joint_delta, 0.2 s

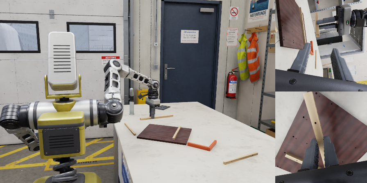R joints 132 1 116 98 -131 -66 -3, 346 -499 893, 2 3 -100, 98 22 2, 11. L joints 44 -3 -66 93 -104 25 35, 340 -281 898, 0 -100 0, -40 0 92, 40. Torso joints 267. Base. Camera -982 -120 1301, 96 -21 -17, -21 -98 0

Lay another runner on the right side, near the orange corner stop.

R492584501426478507419489 L464482536499483536688500
